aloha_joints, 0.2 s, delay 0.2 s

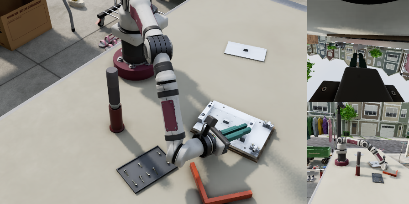R joints 36 85 52 33 115 3, 497 -77 61, 34 93 -16, -94 34 1, 6. Camera 716 -785 821, -45 57 -69, 77 63 1
[0.629, 1.490, 0.908, 0.584, 2.011, 0.054, 0.08]

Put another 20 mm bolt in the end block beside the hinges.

[0.629, 1.501, 0.899, 0.586, 2.009, 0.054, 0.00]
